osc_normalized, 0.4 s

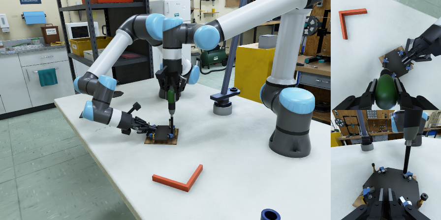R 452 -3 804, -84 30 -45, 35 94 -4, 8. L 383 78 969, 6 1 -100, 36 -93 1, 36. Camera 917 860 1295, -50 -78 -38, -83 55 -5

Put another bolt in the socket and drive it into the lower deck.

[0.000, 0.000, 0.000, 0.000, 0.000, 0.000, 0.79, -0.002, 0.005, -0.012, 0.000, 0.000, 0.000, 0.38]
